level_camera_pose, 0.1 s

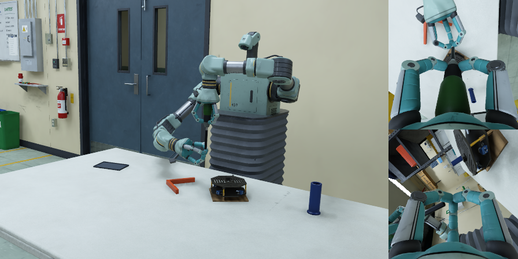R 60 398 1561, 81 10 -58, 47 49 74, 0, tips 0 -8 132, 7 3 132, -7 4 132. L 62 262 1563, -2 100 2, 41 -1 91, 23, tips 0 19 132, 17 -10 132, -17 -10 132. Base. Camera 538, 1 18 98, 100 -3 0
R515600640581510442547549574000t500500500i500500500m500500500 L515566641498600502541499591023t500500500i500500500m500500500 B500500500

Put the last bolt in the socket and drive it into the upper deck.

Rt500502499i496498497m503498498 L515568640498600502549499587008t500487492i476511480m525510480
